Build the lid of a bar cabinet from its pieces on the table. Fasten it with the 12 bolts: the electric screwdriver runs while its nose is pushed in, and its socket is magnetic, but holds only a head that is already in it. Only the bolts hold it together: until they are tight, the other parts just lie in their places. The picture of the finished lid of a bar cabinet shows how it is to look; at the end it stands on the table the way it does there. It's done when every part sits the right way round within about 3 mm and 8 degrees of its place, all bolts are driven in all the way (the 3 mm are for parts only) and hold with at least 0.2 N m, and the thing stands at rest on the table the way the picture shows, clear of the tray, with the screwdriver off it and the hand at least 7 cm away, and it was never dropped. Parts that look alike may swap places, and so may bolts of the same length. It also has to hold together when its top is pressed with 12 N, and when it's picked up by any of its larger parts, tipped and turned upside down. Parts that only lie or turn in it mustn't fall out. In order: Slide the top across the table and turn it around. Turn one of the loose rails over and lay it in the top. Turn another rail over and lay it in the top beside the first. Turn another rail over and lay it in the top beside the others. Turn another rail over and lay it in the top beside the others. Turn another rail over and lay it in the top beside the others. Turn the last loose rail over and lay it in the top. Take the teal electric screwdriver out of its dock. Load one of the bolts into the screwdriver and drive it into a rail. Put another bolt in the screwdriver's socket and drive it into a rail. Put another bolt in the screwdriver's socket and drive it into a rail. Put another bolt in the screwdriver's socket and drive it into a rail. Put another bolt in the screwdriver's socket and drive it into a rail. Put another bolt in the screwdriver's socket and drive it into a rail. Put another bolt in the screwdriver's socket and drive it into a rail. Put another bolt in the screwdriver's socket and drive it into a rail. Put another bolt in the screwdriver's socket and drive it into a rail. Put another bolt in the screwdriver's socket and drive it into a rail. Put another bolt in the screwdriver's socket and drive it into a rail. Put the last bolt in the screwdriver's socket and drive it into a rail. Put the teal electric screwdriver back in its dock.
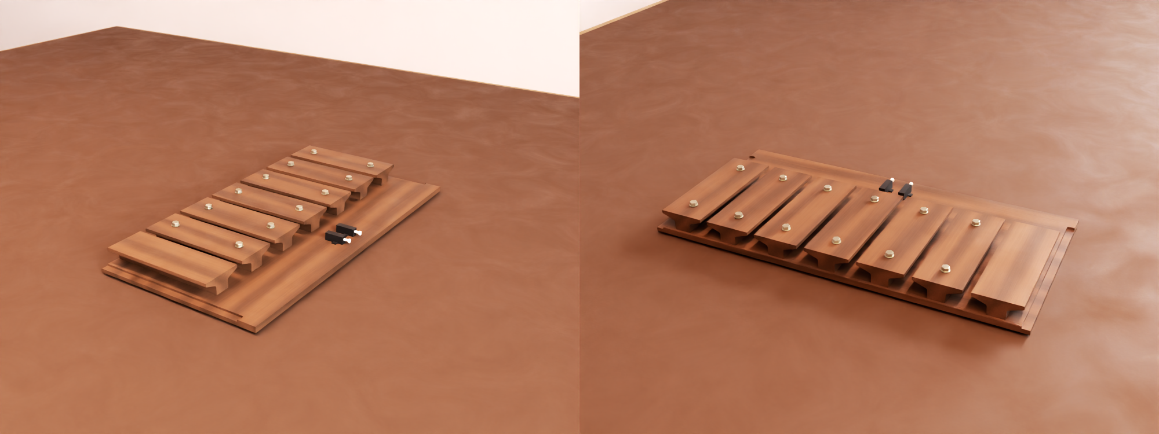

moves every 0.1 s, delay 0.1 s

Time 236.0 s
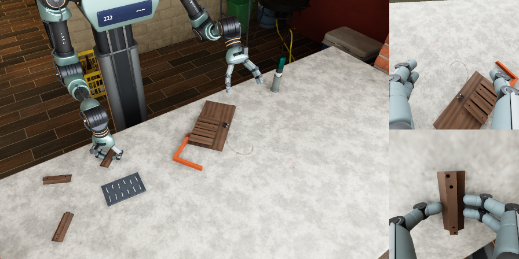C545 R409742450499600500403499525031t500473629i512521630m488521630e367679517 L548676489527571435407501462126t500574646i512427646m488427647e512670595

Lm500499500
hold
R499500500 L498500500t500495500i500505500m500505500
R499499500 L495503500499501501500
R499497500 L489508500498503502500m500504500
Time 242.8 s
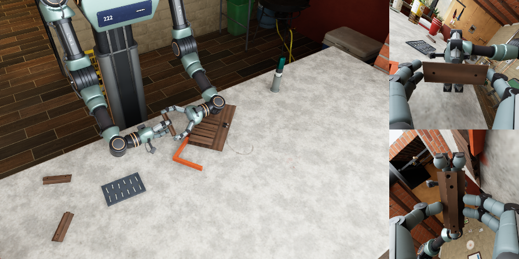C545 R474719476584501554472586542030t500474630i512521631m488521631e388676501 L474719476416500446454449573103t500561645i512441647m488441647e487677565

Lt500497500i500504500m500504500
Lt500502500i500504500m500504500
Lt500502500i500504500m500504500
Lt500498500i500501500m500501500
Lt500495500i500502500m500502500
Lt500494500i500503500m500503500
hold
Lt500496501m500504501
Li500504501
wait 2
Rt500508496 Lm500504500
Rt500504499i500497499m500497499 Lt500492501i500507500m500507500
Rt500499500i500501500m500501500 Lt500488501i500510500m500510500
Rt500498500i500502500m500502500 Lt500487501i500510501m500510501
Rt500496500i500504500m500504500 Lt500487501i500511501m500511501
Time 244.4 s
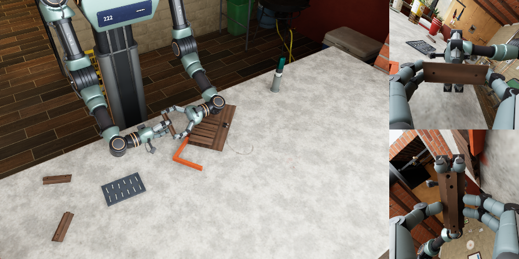C545 R474719476584501554472586542031t500474630i512522631m488521631e388676501 L474719476416500446454449573098t500560646i512445647m488445647e487677564

Rt500494500i500507500m500508500 Li500510501m500510501
Rt500494500i500509500m500510500 Lt500487501
Rm500507499
Rt500498500
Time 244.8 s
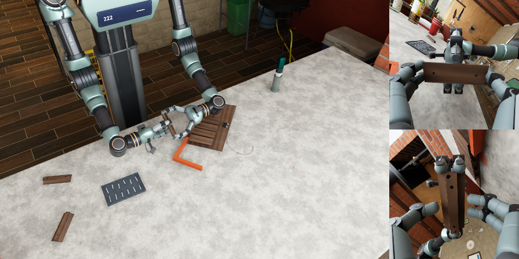C545 R474719476584501554472586542046t500468630i512530631m488530631e388676501 L474719476416500446454449573098t500559646i512445647m488445647e487677565

hold
hold
R497500499
R494500497
R490499494t500501500
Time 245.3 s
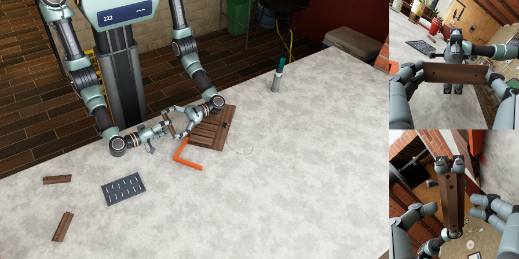C545 R473719476584501554472586542048t500467630i512532631m488531631e387676501 L474719476416500446454449573098t500559646i512445647m488445647e487677565

R487499493
R490499495
hold
hold
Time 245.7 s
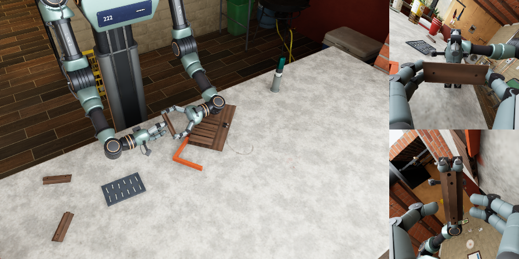C545 R469719474584501554472586542047t500468630i512532631m488531631e385676499 L474719476416500446454449573098t500559646i512445647m488445647e487677565

hold
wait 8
R499499500
R494498497 L502499502
R487497493 L506499505
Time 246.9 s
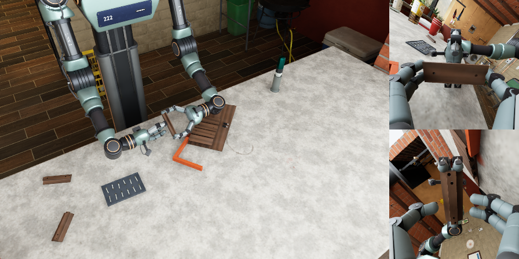C545 R469719473584501554472586542047t500468630i512532631m488531631e385676499 L474719476416500446454449573098t500559646i512445647m488445647e487677565

R485498492 L513499510502500498500
R488499493 L520500515504500495500
R486497490498501500500 L526500520509499489500
R481495485496502500500 L530501524515499482500
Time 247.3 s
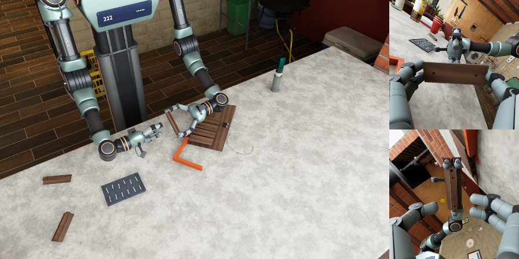C545 R464719470584501554472586542047t500468630i512532631m488531631e381676497 L481719481416506446451449571098t500559646i512445647m488445647e490677571

R475489478489506501500 L528501524518499478500
R473482472481510502500 L525502523518499476500
R473476468474512503500 L522502521519499475500
R477474468469513504500 L518501519519499476500
